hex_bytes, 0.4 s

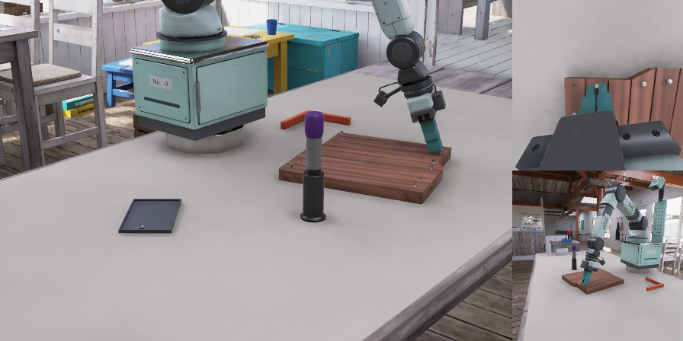R 386 540 1614, 31 94 -11, -28 -2 -96, 6. Camera 583, -1 34 94, 100 1 0

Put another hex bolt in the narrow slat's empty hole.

800800800800800800C6A
